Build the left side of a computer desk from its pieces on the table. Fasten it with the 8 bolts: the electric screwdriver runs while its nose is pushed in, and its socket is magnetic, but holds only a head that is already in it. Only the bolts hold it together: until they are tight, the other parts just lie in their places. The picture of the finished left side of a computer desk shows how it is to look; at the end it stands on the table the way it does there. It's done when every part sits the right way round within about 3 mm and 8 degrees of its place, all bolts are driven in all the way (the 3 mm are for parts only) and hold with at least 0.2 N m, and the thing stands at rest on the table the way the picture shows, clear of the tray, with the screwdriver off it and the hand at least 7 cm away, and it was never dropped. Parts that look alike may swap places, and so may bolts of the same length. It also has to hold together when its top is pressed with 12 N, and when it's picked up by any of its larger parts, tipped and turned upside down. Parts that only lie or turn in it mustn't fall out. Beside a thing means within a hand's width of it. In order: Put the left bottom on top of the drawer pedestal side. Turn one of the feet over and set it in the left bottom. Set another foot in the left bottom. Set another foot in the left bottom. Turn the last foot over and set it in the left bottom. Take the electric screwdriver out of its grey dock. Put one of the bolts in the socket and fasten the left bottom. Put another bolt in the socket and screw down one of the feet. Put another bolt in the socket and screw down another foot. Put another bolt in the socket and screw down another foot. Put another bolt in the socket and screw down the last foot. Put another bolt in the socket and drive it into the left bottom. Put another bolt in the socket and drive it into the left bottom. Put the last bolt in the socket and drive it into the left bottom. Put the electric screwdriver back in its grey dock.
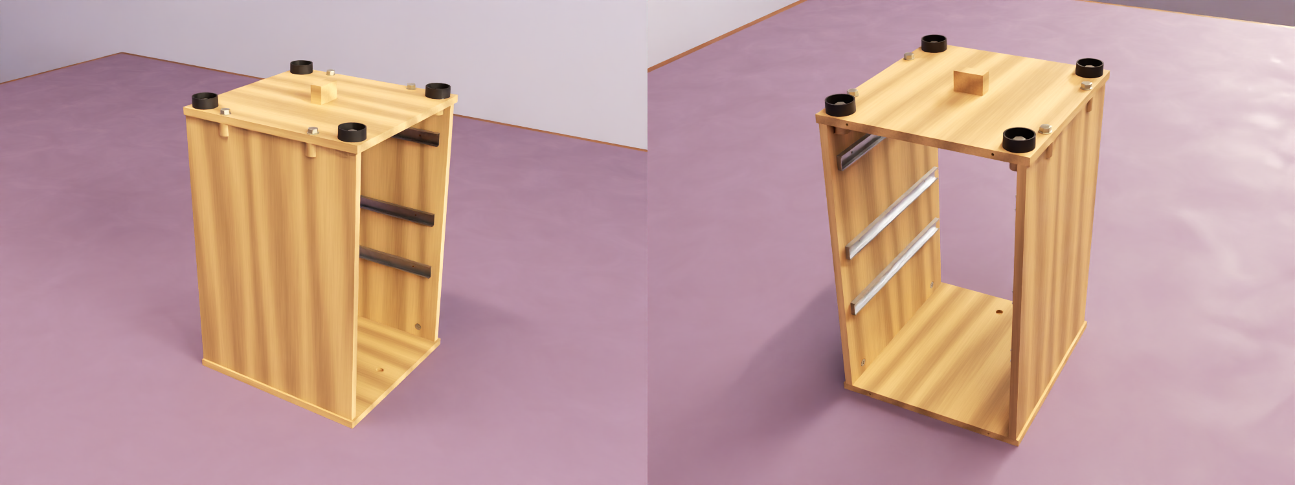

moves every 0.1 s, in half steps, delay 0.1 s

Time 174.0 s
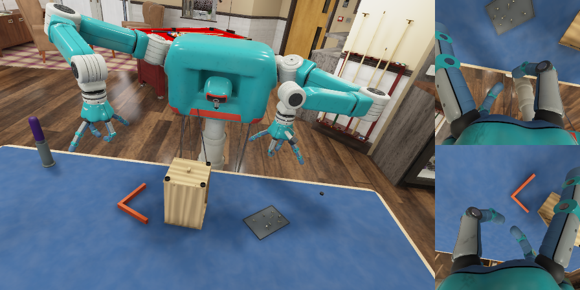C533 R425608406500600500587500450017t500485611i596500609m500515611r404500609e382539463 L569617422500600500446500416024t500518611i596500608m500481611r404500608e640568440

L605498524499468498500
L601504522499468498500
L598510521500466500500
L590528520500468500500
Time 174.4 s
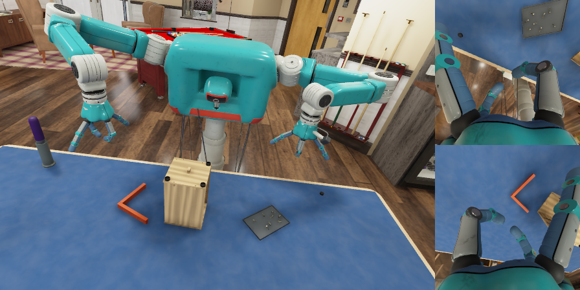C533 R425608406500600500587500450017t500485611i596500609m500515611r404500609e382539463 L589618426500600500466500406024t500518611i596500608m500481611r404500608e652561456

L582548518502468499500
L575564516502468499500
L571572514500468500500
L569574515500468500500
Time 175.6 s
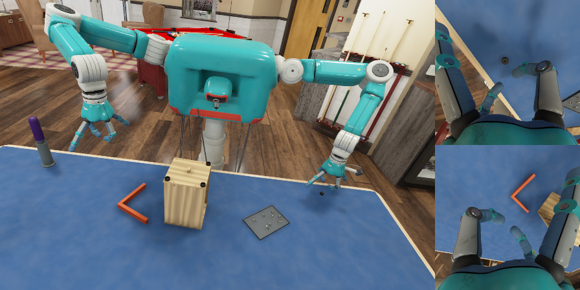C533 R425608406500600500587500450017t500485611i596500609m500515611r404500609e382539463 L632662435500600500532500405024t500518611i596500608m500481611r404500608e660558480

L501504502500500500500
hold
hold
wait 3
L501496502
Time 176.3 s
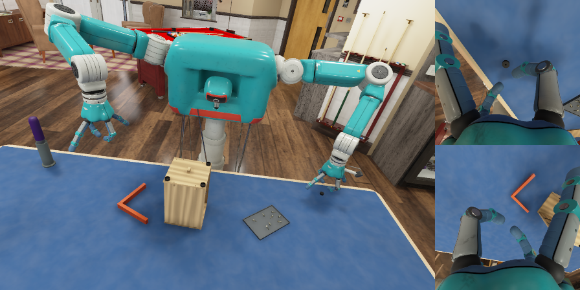C533 R425608406500600500587500450017t500485611i596500609m500515611r404500609e382539463 L632662435500600500532500405024t500518611i596500608m500481611r404500608e660559480

hold
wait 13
L500500500
L500506500
L501516502
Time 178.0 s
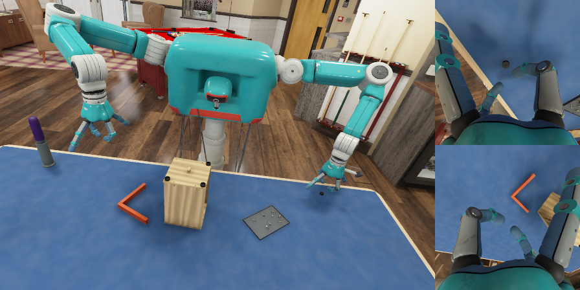C533 R425608406500600500587500450017t500485611i596500609m500515611r404500609e382539463 L632663435500600500532500405024t500518611i596500608m500481611r404500608e660560480

L502526503
L502534503
L504536502
L502532503
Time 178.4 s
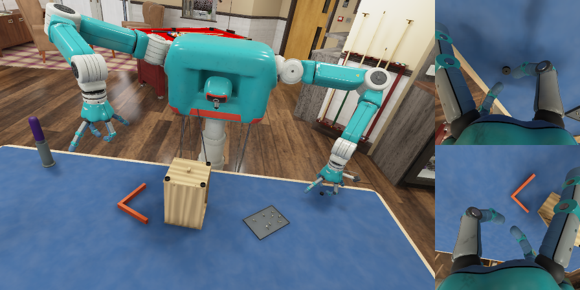C533 R425608406500600500587500450017t500485611i596500609m500515611r404500609e382539463 L633671436500600500532500405024t500518611i596500608m500481611r404500608e660566479

L501522502
L501514502
L498508501
hold
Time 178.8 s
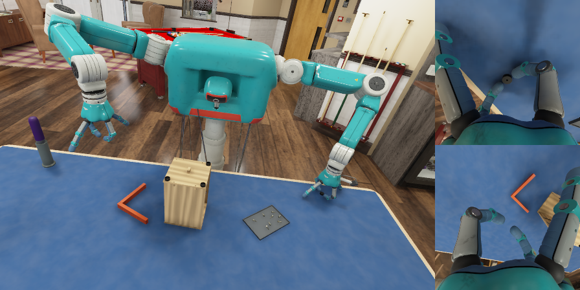C533 R425608406500600500587500450017t500485611i596500609m500515611r404500609e382539463 L633675436500600500532500405024t500518611i596500608m500481611r404500608e660569478

L501498502
hold
hold
hold
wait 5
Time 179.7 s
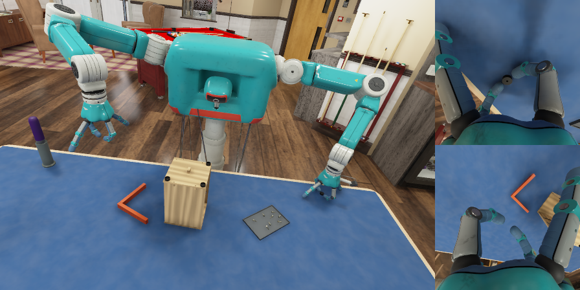C533 R425608406500600500587500450017t500485611i596500609m500515611r404500609e382539463 L633675436500600500532500405024t500518611i596500608m500481611r404500608e660569478

hold
L500498500
L500500500
L500502500
L500498500m500500501
Lt500501501
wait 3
Lt500501501
hold
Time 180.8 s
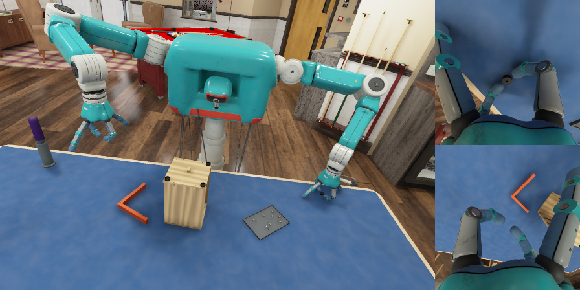C533 R425608406500600500587500450017t500485611i596500609m500515611r404500609e382539463 L633675436500600500532500405024t500519611i596500608m500481611r404500608e660570478

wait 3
L501496502
L500494503m500500501
L498492501
hold
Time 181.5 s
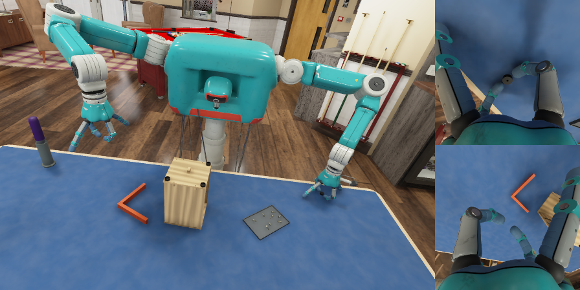C533 R425608406500600500587500450017t500485611i596500609m500515611r404500609e382539463 L633675436500600500532500405025t500519612i596500608m500481612r404500608e660569478

L500494500t500499500
Lt500497499m500503499
Lt500495499m500506499
Lt500495500
Lt500496500m500505500
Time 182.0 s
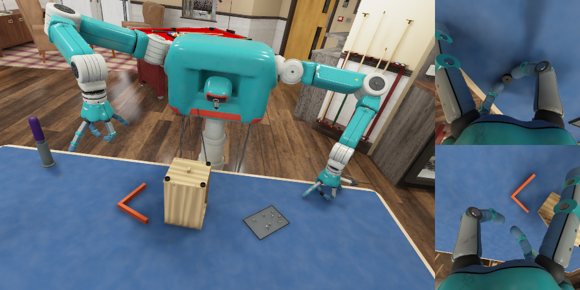C533 R425608406500600500587500450017t500485611i596500609m500515611r404500609e382539463 L633674436500600500532500405018t500516611i596500608m500484611r404500608e660569478

Lt500496500m500505500
Lt500496500m500505500
Lt500500499m500501499
Lt500499499i498500502m500503498r501500501
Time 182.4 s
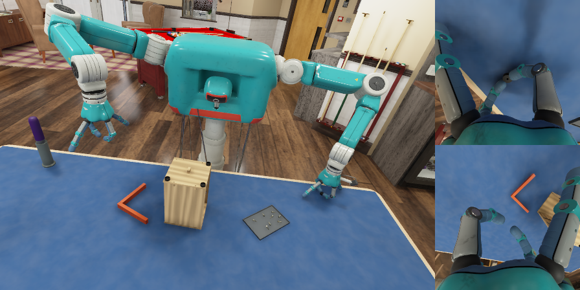C533 R425608406500600500587500450017t500485611i596500609m500515611r404500609e382539463 L633674436500600500532500405011t500512612i596500608m500487612r404500608e660569478

Li497500503m500503497r502500502
Lt500498499i496500503m500504498
Li495500504r503500503
Li495500504r504500503
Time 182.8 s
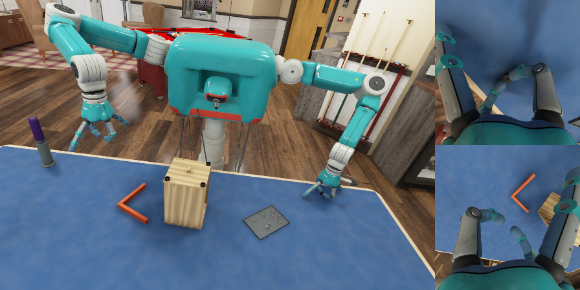C533 R425608406500600500587500450017t500485611i596500609m500515611r404500609e382539463 L633674436500600500532500405011t500513611i592500612m500488611r406500610e660569478

Lr505500504
Lr505500503
Lr503500502
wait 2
Li499500500
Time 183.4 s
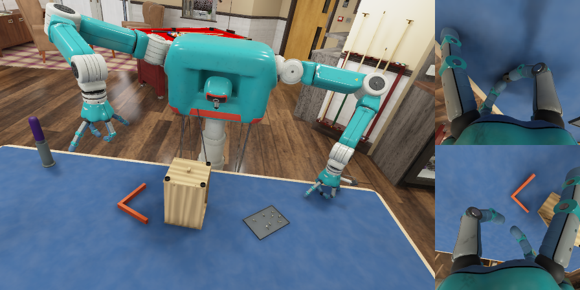C533 R425608406500600500587500450017t500485611i596500609m500515611r404500609e382539463 L633674436500600500532500405011t500513611i588500615m500488611r412500614e660569478

hold
hold
hold
hold
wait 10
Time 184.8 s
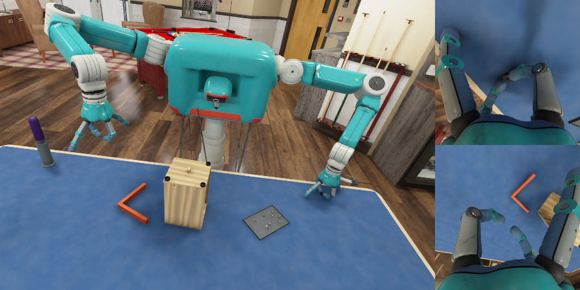C533 R425608406500600500587500450017t500485611i596500609m500515611r404500609e382539463 L633674436500600500532500405011t500513611i588500615m500488611r412500614e660569478

hold
hold
hold
hold
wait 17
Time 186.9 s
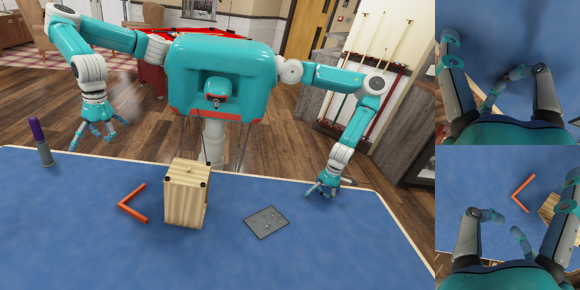C533 R425608406500600500587500450017t500485611i596500609m500515611r404500609e382539463 L633674436500600500532500405011t500513611i588500615m500488611r412500614e660569478

Rt500497500m500502500 Lt500498500
R511496502500500493500t500496500m500503500 L498492501
R526496502498498484500 L496486501501500502500
R549496500496496471500 L481472494501500509500t500498499
R572496498496496459500 L462458488502500516500t500498498
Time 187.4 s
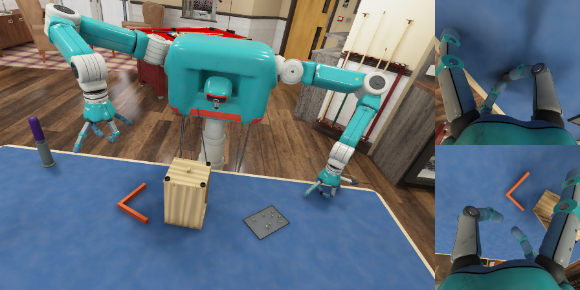C533 R431608406512599499587489452023t500481611i596500609m500518611r404500609e381541464 L631672435497600501532502405011t500513612i588500615m500488611r412500614e660567478

R585494496494494450500 L442448480502502523500
R593494496493494446500 L424446475502504530500
R595496496492494444500e495532493 L415446474503504535500
R595496496492496444500 L415448474503502535500
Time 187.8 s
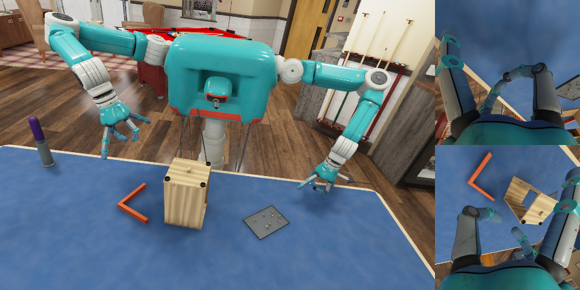C533 R451607405549587496578455456024t500481611i596500609m500518611r404500609e380547462 L615661430477597503529510405011t500513611i588500615m500488611r412500614e660564477

R594496497492496444500 L415448474501502536500
R594496497491496445500 L414450475501504536500
R594496497490496444500 L414448472501504536500
R595496496490496444500e512586479 L416446471501502536500
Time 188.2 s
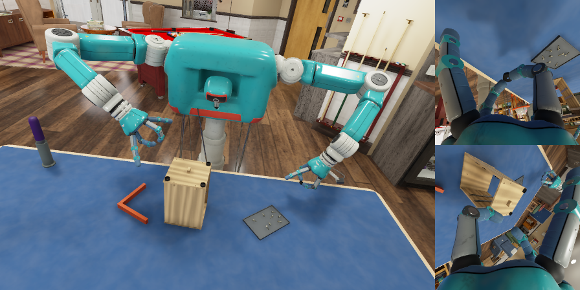C533 R470606404576564493558428462024t500481611i596500609m500518611r404500609e380556460 L598651425455589504524516404011t500513611i588500615m500488611r412500614e659566474

R595498496491496445500 L415446474501502536500
R596498498489498446500e534632483 L414448475501502536500
R594496497489500446500 L413448474501502536500
R591498497490500448500e570656502 L411450475501502536500
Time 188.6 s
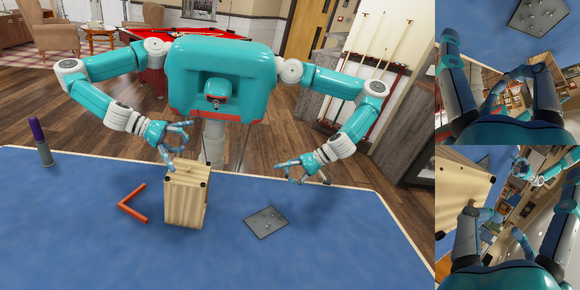C533 R494605403597523492520407470024t500481611i596500609m500518611r404500609e388587455 L577639419431572506516523404011t500513611i588500615m500488611r412500614e656575468

R585498496493500459500 L414450475501502536500m500503499
R573498495495500472500 L415448474500502534500
R552496497497500485500 L414448475498502536500
R532496500 L413448474499502537500m500503498
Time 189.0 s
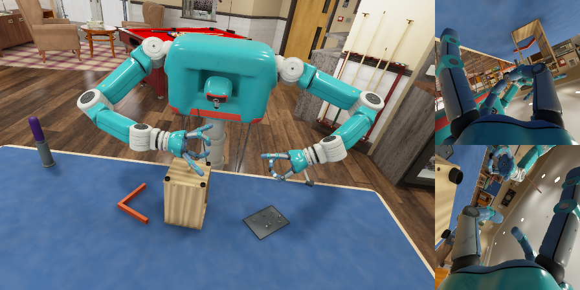C533 R509605402600501492499404474024t500481611i596500609m500518611r404500609e400605455 L560629413416554508508527404011t500513611i588500615m500488612r412500614e653582463

R516496501 L413448474501500536500
L413448474500500534500
L414448475498500536500
L414450475498500536500
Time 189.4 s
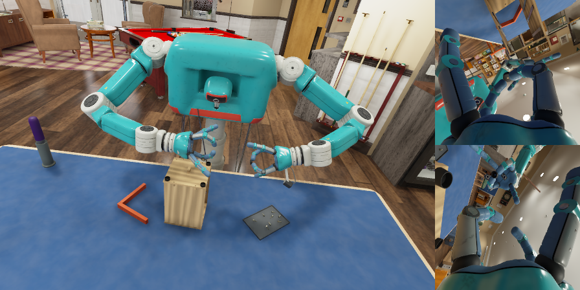C533 R511605401600500492498404474024t500481611i596500609m500518611r404500609e404607454 L538617407404527509499528404010t500513611i588500615m500489611r412500614e641598453

L417452476500500534500
L421454478500500532500
L438462485500500524500
L459472490500500517500
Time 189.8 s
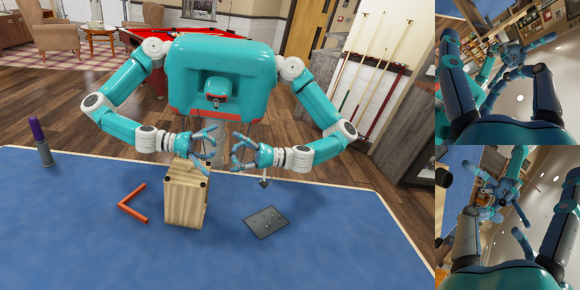C533 R511605401600500492498404474024t500481611i596500609m500518611r404500609e404607454 L521607402401504509492527404010t500513611i588500615m500489611r412500614e628608446

L479484495500498510500
hold
hold
hold
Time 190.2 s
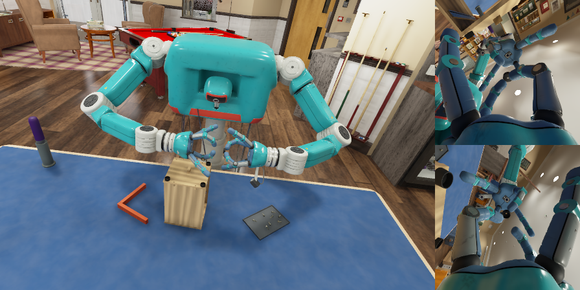C533 R511605402600500492498404474024t500481611i596500609m500518611r404500609e404607453 L518605401400500508492526404010t500513611i588500615m500489611r412500614e625610446

hold
hold
hold
hold
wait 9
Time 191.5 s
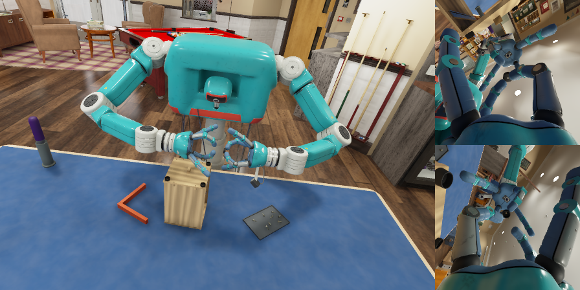C533 R511605402600500492498404474024t500481611i596500609m500518611r404500609e404607454 L519605401400500508492526404010t500513611i588500615m500489611r412500614e625610446

hold
hold
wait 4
R506498501
R513498501
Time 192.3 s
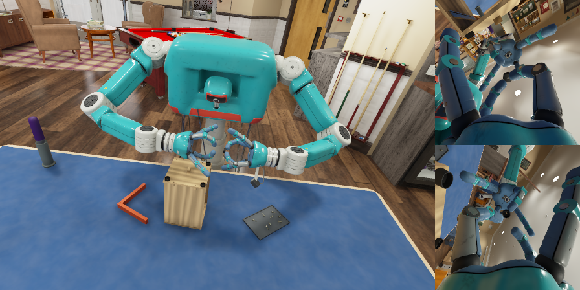C533 R511605402600500492498404474024t500481611i596500609m500518611r404500609e404607454 L518605401400500508492526404010t500513611i588500615m500489611r412500614e625610446

R520500501
R523500498
R522498499
R517498500
